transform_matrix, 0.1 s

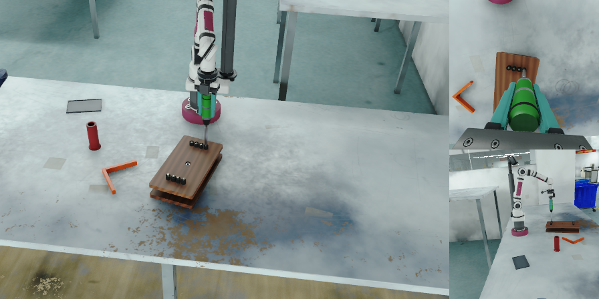R 327 65 229, 1 0 -100, 17 99 0, 34. Camera 1758 244 1191, -79 -6 -62, -11 99 4
matrix: -0.986 0.167 0.008 0.327 0.167 0.986 -0.002 0.065 -0.009 0.000 -1.000 0.229; gripper: 0.034

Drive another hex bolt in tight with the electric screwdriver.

matrix: -0.986 0.168 0.003 0.328 0.168 0.986 -0.006 0.064 -0.004 -0.005 -1.000 0.230; gripper: 0.000
